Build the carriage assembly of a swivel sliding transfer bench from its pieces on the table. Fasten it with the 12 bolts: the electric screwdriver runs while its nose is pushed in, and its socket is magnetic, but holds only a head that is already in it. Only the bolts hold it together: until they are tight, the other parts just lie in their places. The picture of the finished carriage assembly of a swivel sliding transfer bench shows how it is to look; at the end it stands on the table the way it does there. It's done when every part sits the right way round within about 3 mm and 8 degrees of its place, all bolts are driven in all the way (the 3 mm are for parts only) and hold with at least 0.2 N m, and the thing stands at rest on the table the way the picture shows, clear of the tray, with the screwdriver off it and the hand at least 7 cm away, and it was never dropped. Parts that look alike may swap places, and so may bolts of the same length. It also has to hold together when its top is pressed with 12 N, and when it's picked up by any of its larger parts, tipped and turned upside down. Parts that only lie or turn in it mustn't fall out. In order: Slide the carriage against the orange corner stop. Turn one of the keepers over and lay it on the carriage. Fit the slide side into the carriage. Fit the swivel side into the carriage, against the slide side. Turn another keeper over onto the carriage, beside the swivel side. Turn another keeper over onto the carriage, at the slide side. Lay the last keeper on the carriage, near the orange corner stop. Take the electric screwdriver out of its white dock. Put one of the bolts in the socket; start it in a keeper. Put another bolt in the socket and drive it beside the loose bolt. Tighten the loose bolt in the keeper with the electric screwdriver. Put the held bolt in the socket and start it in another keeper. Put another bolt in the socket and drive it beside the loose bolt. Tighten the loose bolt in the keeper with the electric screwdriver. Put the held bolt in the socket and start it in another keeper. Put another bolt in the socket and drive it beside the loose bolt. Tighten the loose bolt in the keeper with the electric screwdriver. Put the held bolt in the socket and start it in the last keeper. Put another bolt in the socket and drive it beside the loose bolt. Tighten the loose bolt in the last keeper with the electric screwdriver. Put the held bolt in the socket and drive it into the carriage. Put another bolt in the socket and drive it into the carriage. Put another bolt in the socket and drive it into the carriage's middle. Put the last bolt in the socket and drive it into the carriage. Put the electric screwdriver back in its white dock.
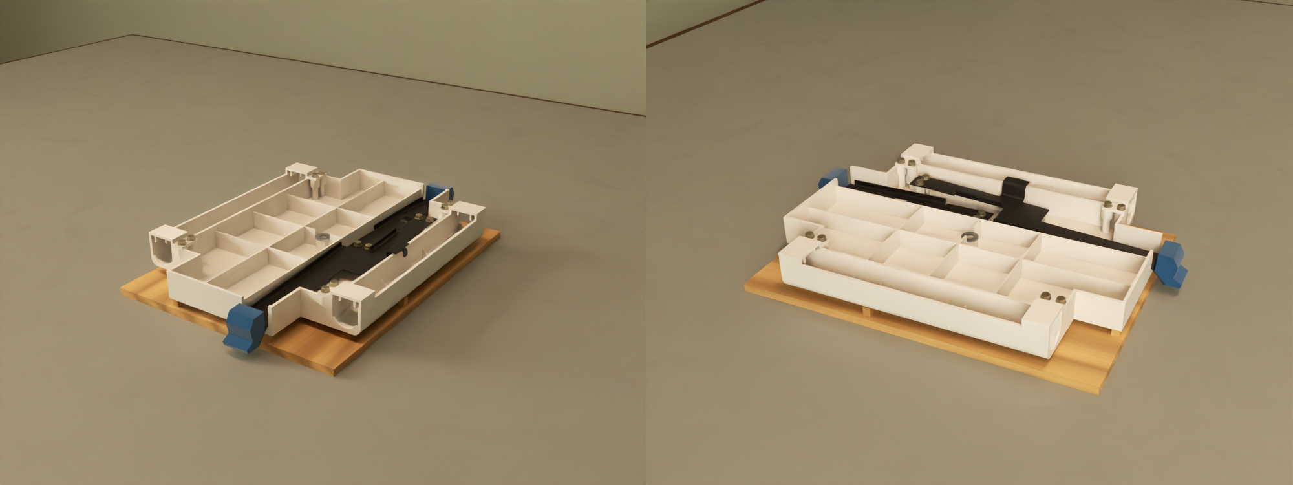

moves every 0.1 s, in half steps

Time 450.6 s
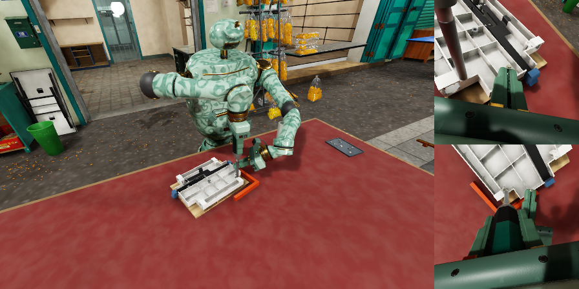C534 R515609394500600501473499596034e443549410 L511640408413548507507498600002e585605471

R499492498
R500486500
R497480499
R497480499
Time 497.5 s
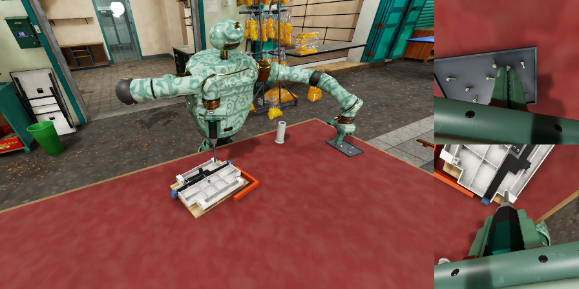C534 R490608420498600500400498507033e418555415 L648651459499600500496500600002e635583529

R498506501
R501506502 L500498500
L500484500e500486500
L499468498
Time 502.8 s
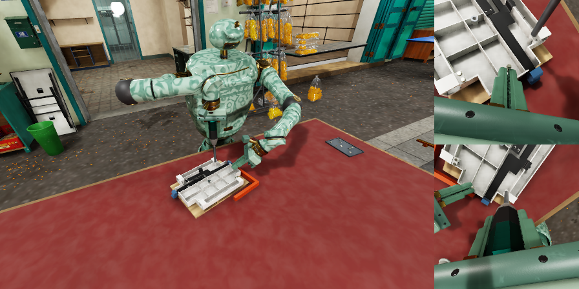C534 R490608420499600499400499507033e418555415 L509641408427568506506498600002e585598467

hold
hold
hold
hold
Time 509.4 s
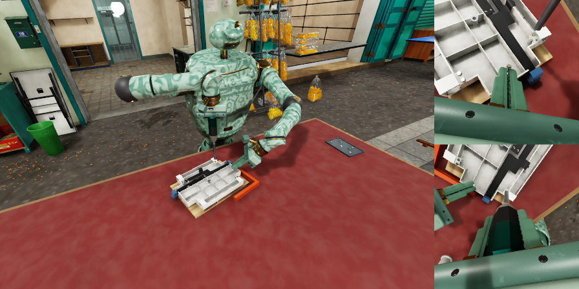C534 R490603420498600499400499507033e418553415 L510641408427568506506498600002e585598467

R500464500 L502494503
R502476496501500497500 L504474502
R510486490502500492500 L509456499
R522488471503500482500 L524454493501494497500
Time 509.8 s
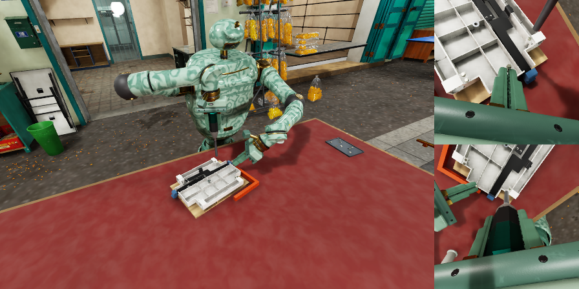C534 R492599418503600501400503507033e418551416 L511635408428569505505498600002e587595467

R537484451504500467500 L543464482501488495500
R548480440507500457500 L567484475502484492500
R556478433507500452500 L583500471501480490500
R558476432506500450500 L588506468499476491500
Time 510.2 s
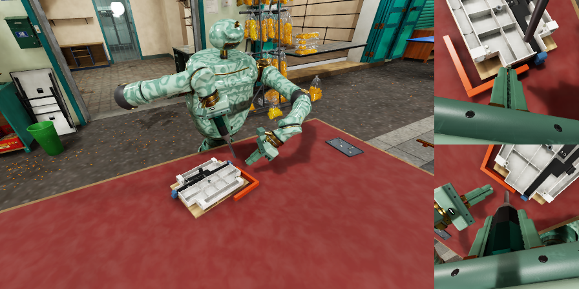C534 R503595404534594507406534508033e416559415 L527632402432573496491497600002e594590469

R554480437506502455500 L581504468499478491500
R544494452505502465500 L558500476499484494500
R533506469503500477500 L533500486500490496500
R523512487500500488500 L515500494
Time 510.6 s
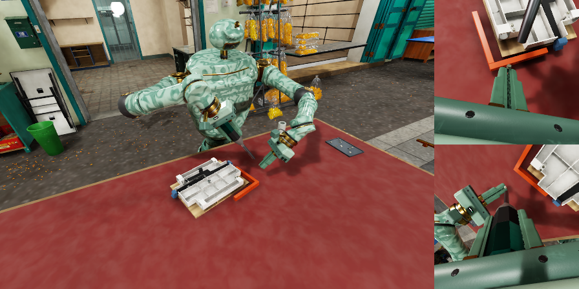C534 R512595394554583510416553510033e417567413 L538632397436576489480498598002e598588471

R513510499
R505504504
hold
hold
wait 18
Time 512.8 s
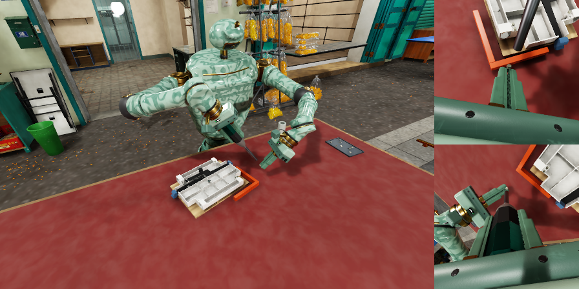C534 R514596394555583510417554510033e418569413 L538632397436576489480498598002e598588471

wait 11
R501498502
R503502501e500496500
R504508500
R508514502
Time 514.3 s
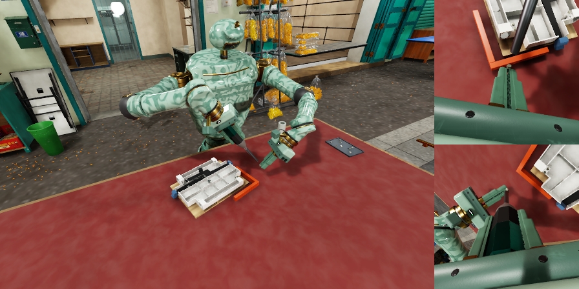C534 R514598394555583510417554510033e418569413 L538632397436576489480498598002e598588471

R511518503
R513516502
R510512501
R506508503 L501496502
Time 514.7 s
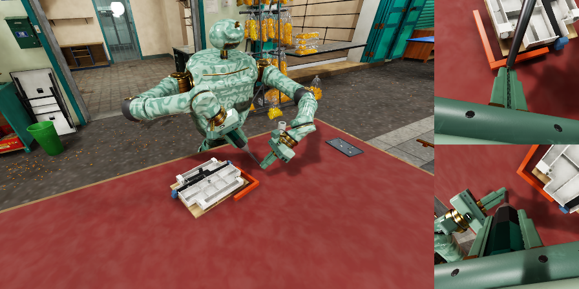C534 R517602394555583510417554510033e420571412 L538632397436576489480498598002e598588471

R504504502
R502500503
R501500502
hold
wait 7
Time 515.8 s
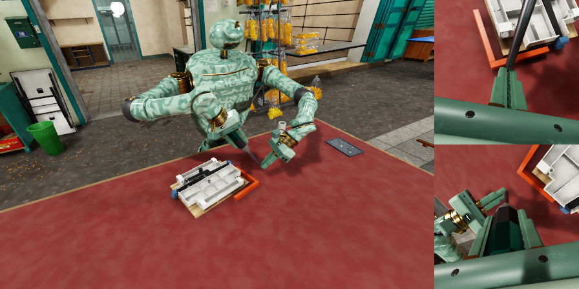C534 R517602394555583510417554510033e420571412 L538632397436576489480498598002e598588471

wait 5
R499500503
R498500501
R496500500
R496500500
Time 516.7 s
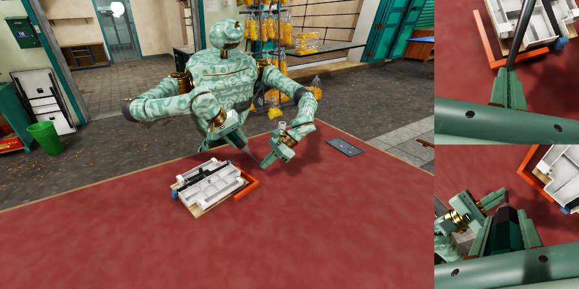C534 R517602394556582510417555510033e420571412 L538632397436576489480498598002e598588471

hold
hold
R500500500
R500500500499502503500
R501500502504506502500
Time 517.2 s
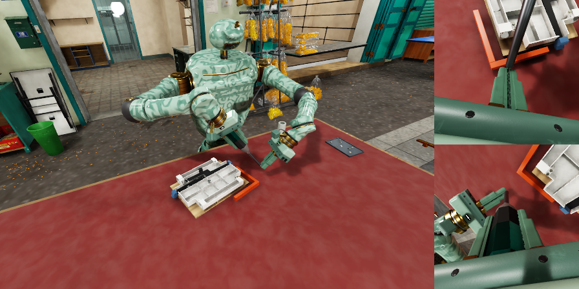C534 R517602394556582510417555511033e420571412 L538632397436576489480498598002e598588471

R499500503506512503500
R499500503512522505500
R498500501517528506500
R501500502519530505500
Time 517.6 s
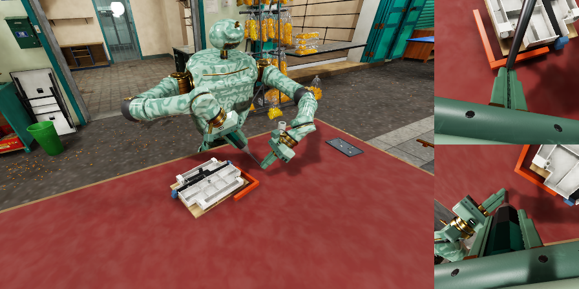C534 R517602395556582510419551528033e419571413 L538632397436576489480498598001e598588471

R501500502519528505500
R501500502519528505500
R499500503519530505500
R499500503519530505500
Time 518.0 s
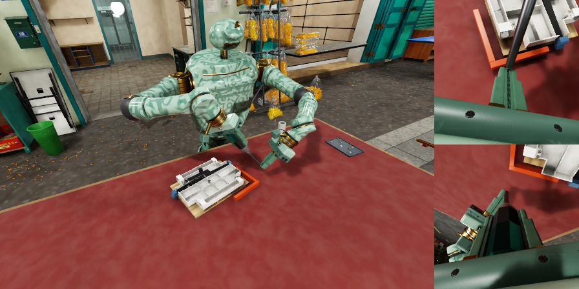C534 R518602395556582510427543553033e419569413 L538633397436576489480498598002e598588471

R501498502519528505500e502484499
R501498502519528505500
R500500500519530505500
R498500501519530505500
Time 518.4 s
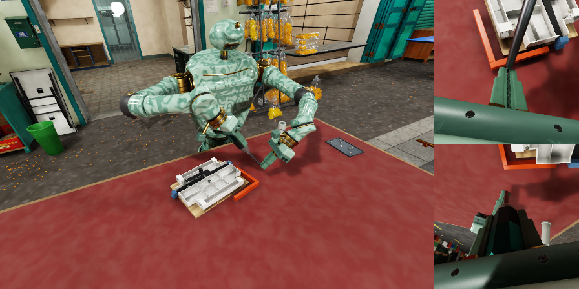C534 R518602395556582511440531574033e419567413 L538632397436576489480498598002e598588471

R498500501519530505500
R501500502519530505500
R501502502519528505500
R501500502519528505500
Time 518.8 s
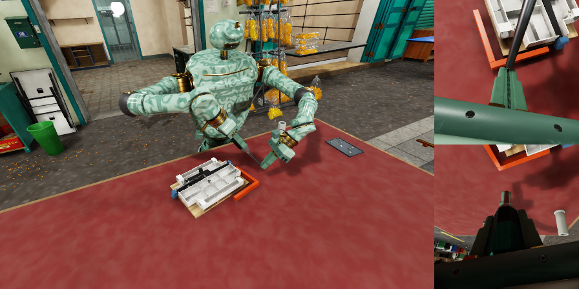C534 R519602394556582511458516589033e419566413 L538633397436576489480498598001e598588471

R501500502519526505500
R501500502514520504500
R502500503508514502500
R499500503504506502500
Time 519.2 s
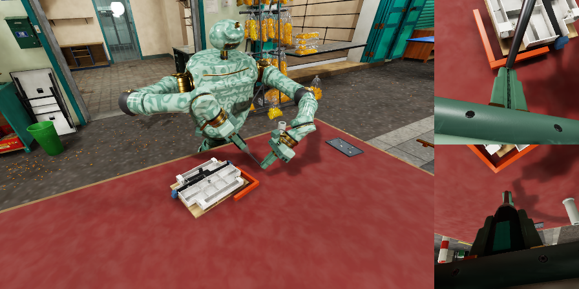C534 R519602394556582511473505596033e419564413 L538632397436576489480498598002e598588471

R499498503
hold
R498498501
hold
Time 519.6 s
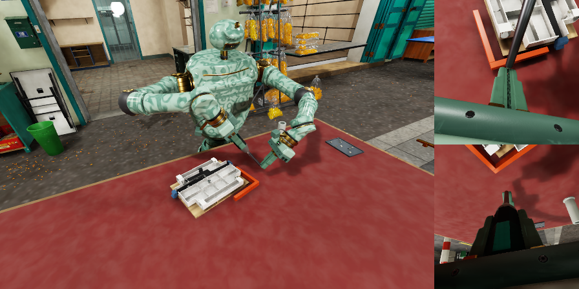C534 R519602394556582511474505596033e419564413 L538632397436576489480498598002e598588471

hold
R499498503
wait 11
R497500502
R498500501498498501500
R498498501497496502500
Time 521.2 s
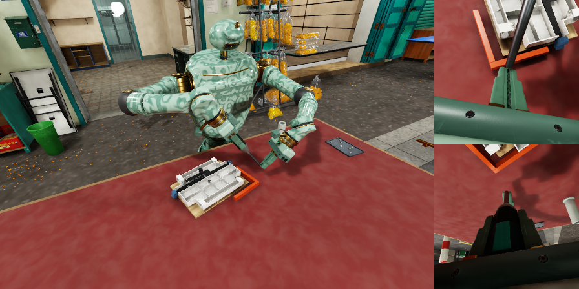C534 R519602394556582511473506596033e418565413 L538632397436576489480498598002e598588471

R499498503491488501500
R499498503486478499500
R499498503481472499500
R501498502478470499500e504498500
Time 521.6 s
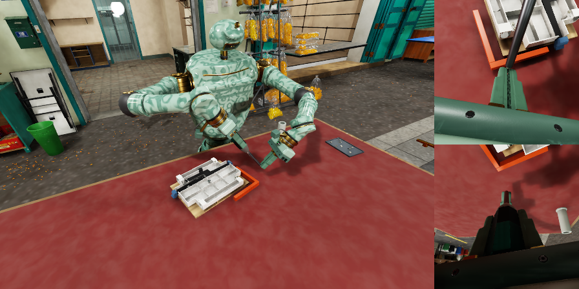C534 R519602394556582511457517589033e419566413 L538632397436576489480498598002e598588471

R501500502478470499500
R498500501480470498500
R498500501480470498500
R500498500478472499500
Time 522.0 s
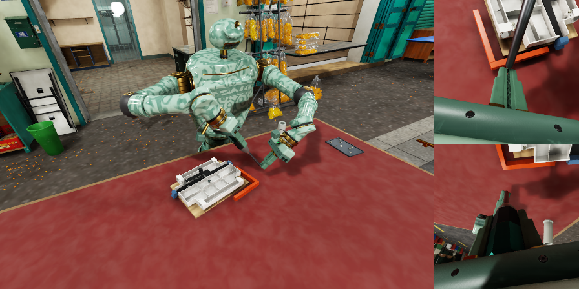C534 R518602394556582511439532573033e419567413 L538632397436576489480498598002e598588471

R499498503478472499500
R498498501479470496500 L499496503
R498500501479470496500
R498498501478472499500
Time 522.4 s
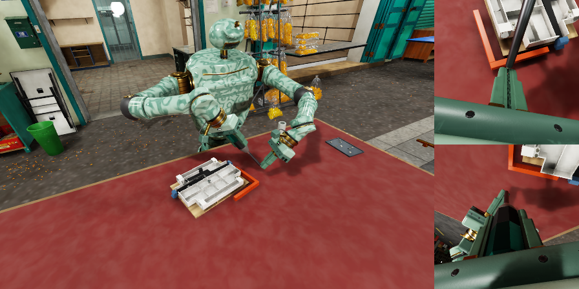C534 R518602395556582511426544551033e419569413 L538632397436576489480498598002e598588471

R499498503478472499500
R500498500478470499500
R498498501478470499500
R498498501478472499500
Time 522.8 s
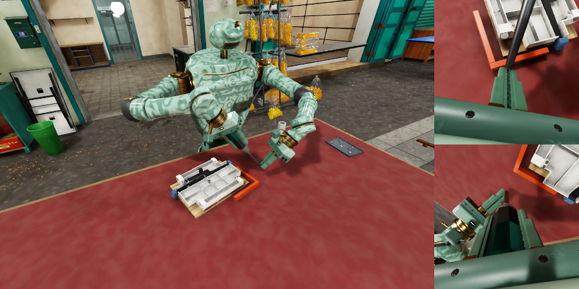C534 R517603394555583510418552525033e420571412 L538632397436576489480498598002e598588471

R498498501482476497500
R498498501486482499500
R498498501491490501500
R498498501496496500500
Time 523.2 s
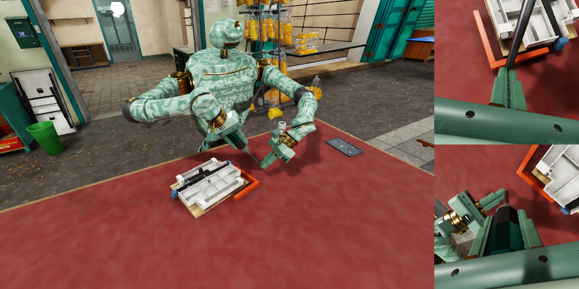C534 R517603394556582510417555510033e420572412 L538632397436576489480498598001e598588471

R497496499
R496494500
hold
hold
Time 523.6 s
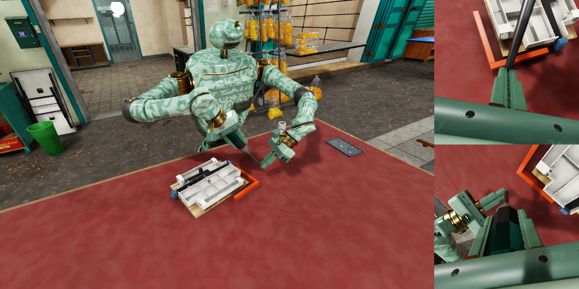C534 R517603394556582510417555510033e419572413 L538632397436576489480498598001e598588471

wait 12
R498496501
hold
L499500503500500500514
L499500503500500500508
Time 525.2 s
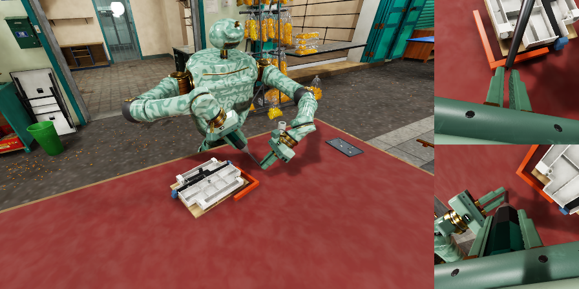C534 R517603394555583510417554510033e420572412 L538632397436576489480498598015e598588471

hold
hold
L500498500
R498494501 L503500501
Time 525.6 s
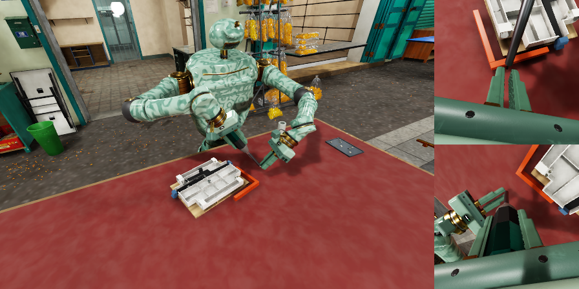C534 R517603394555583509417554510033e420572412 L538632397436576489480498598008e598588471

R496490500 L506502503497502499500
R492488502501500502500 L517504509494508497500
R489486504499500503500 L528506516487516494500
R482486513498500508500 L546508524478530490500
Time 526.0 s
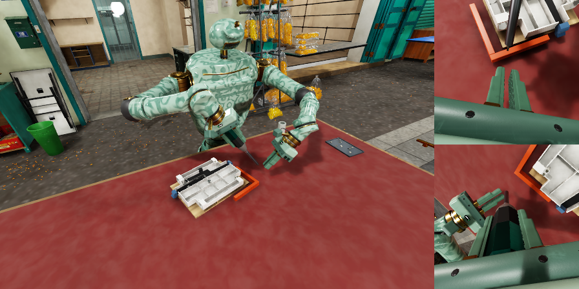C534 R515601395554584509416553510033e419571413 L543634399438577489490506599008e601589473

R476486523498500513500e490474503 L560508532470542485500
R475490533497500518500 L567506540467550482500
R472494539497500523500 L570504545466554481500
R467494542496500525500 L574502545464558482500
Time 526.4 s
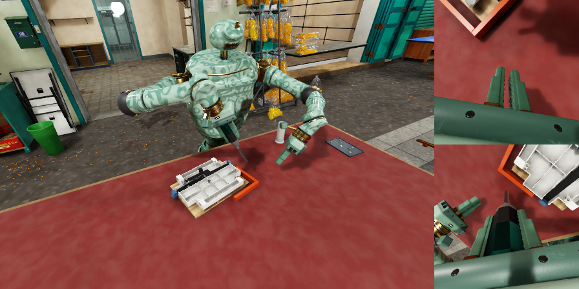C534 R508599402540591507409540509033e417565413 L559636408445583490530530591008e610591481

R464492542494500526500 L574504545466560481500
R464492542496500525500 L575506547467562480500
R467492542497500527500 L575506547470562480500
R468492541496498525500 L574508545473562481500
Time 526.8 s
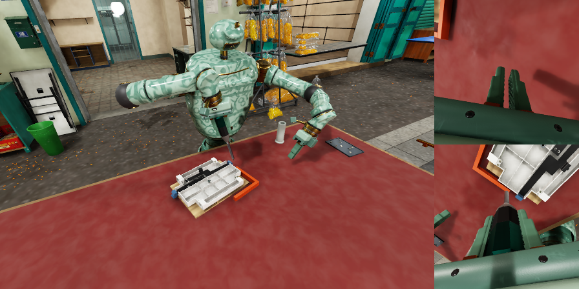C534 R501598410521598503403521508033e418558414 L576637418454589492571542557008e619592491

R468492541496498525500 L577510546473564481500
R467494540496500525500 L575512547474566483500
R470496536496500525500 L575510547476566482500
R475500528498500520500 L575506547478566482500
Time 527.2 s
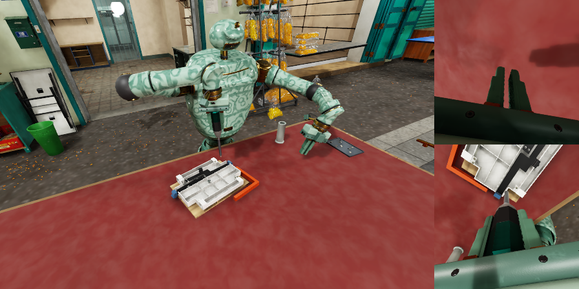C534 R494598418503600500400503507033e420551415 L593640428464593494593536507008e625594501

R482506522498500513500 L575504547480566481500
R490516515500500507500 L574504545481566483500
R496522509 L575502542484566484505
R500522507 L576502544486568483500
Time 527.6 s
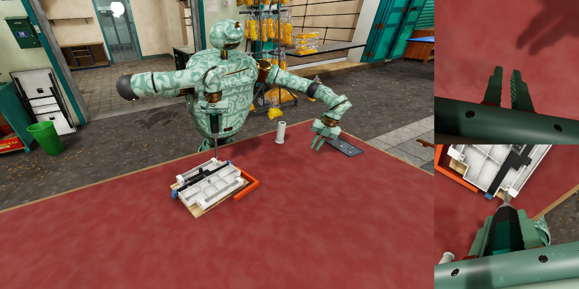C534 R492602421499600500400499508033e420551415 L610641437474597497587522456013e629594511

R500518504 L577500546486568483497
R499512503 L579502549487568485500
R500506500 L579502549489568485500
L579504549491570484500
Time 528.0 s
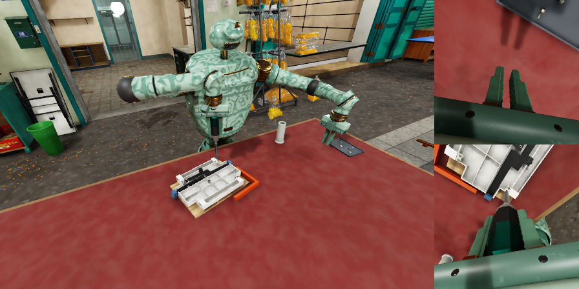C534 R492605421499600500400499508033e420553414 L625641446483599498559508420011e631594520

L578506547493570483500
L575504547495570484500
L572502544496568486500
L566502538497562488500
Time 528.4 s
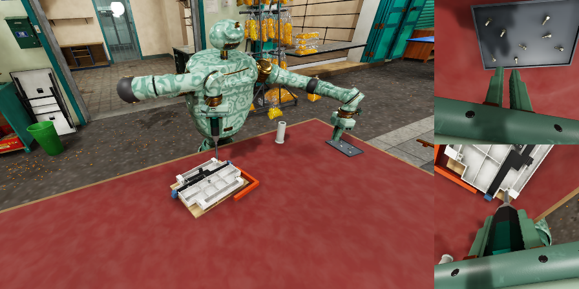C534 R492605421499600500400499508033e420553414 L642642456494600499510500401011e633594528

L557500534500554488500
L543500526499538491500
L525502516500524496500
L511502507501512497500
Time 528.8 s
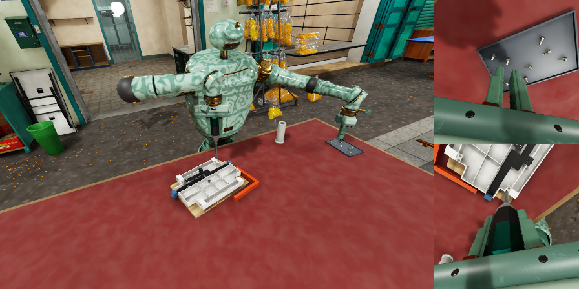C534 R492605421499600500400499508033e420553414 L652643462500600500478500402011e633594532

L502500503
hold
hold
hold
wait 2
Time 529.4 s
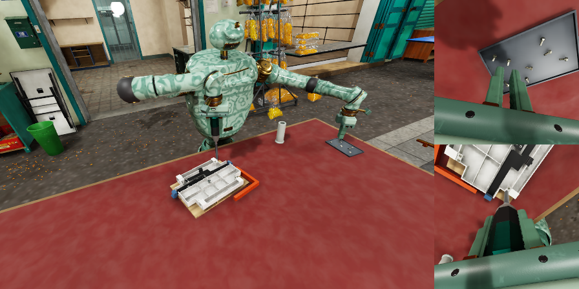C534 R492605421499600500400499508033e420553414 L652643462501600500478500402011e633594532

hold
hold
hold
hold
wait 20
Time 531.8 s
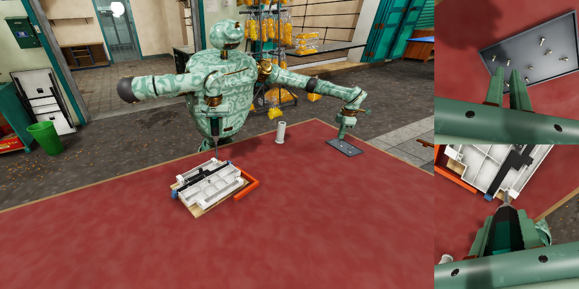C534 R492605421499600500400499508033e420553414 L652643462501600500478500402011e633594532

hold
hold
hold
hold
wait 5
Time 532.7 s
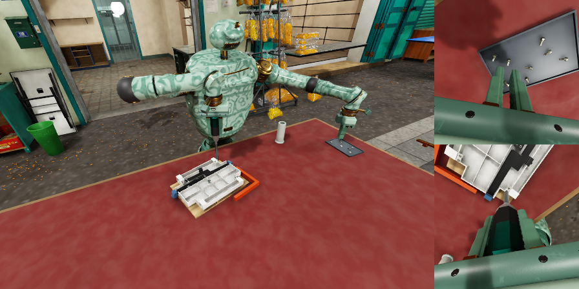C534 R492605421499600500400499508033e420553414 L652643462501600500478500402011e633594532

hold
hold
hold
hold
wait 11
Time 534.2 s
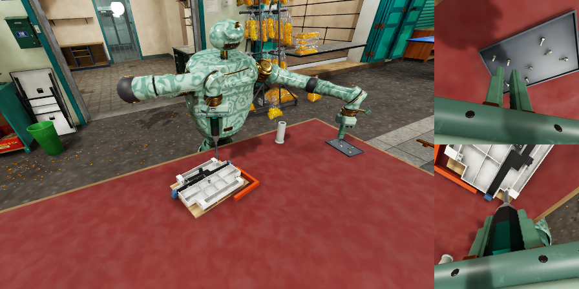C534 R492605421499600500400499508033e420553414 L652643462501600500478500402011e633594532

hold
R501500502 L498506501
L498514501499498498500
R498502501 L498520501
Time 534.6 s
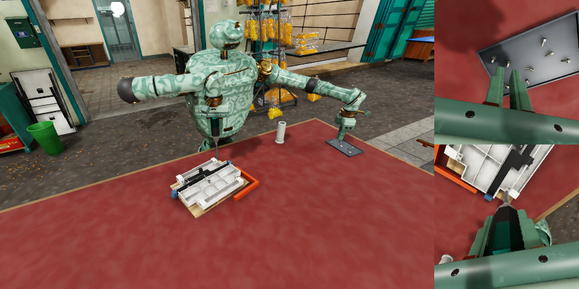C534 R492605421499600500400499508033e421553414 L652645462502600500479500402011e633594532

R498504501 L498524501499498498500
R498504501 L497522499
R499502503 L497516499
R499500503 L498510501
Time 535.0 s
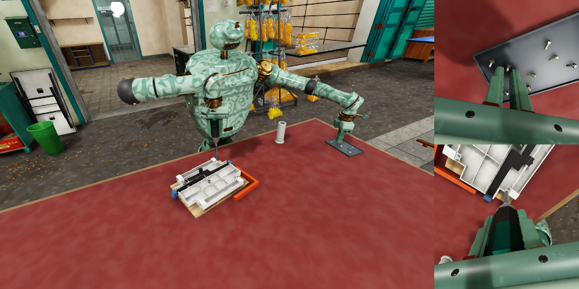C534 R492607421499600500400499508033e420554414 L652650462502600500480500402011e632596532

L497506502
hold
hold
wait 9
R498500501 L500500500
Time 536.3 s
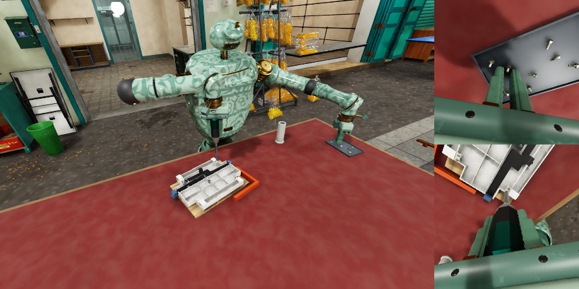C534 R492607421499600500400499508033e420554414 L651650462502600500480500402011e632597532

R499500503
R499500503 L500500500
R498500501 L500500500
R498500501
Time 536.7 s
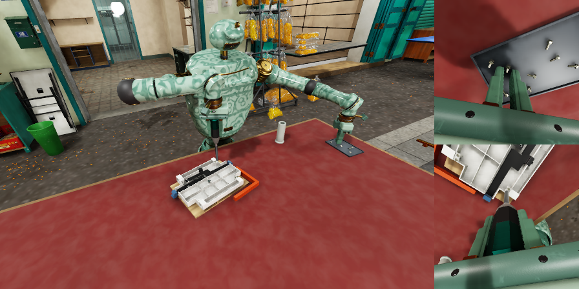C534 R492608421499600500400499508033e420555414 L651651462502600500480500402010e632597532

L500500500500500500503
L500500500500500500503
R498498501 L498500501499500498493
hold
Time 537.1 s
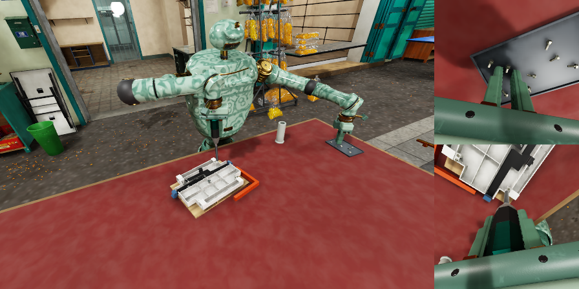C534 R492608421499600500400499508033e420555414 L651650462502600499480500402013e632597532

R501498497 L499500503500500500487
R502498499
R503498501 L500500500
R502498503498500501500
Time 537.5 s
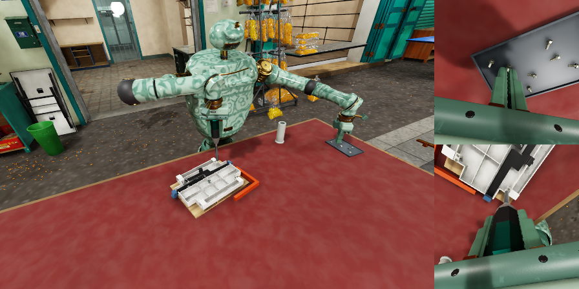C534 R492608421498600500400498507033e421555414 L651650462502600499480500402002e632597532

hold
R499498503
R498498504
hold
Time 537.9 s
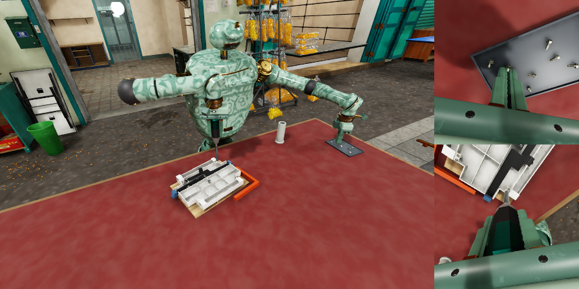C534 R492608421498600499400498508033e421554414 L651650462502600499480500402002e632597532

R497498502
hold
R499500498
hold
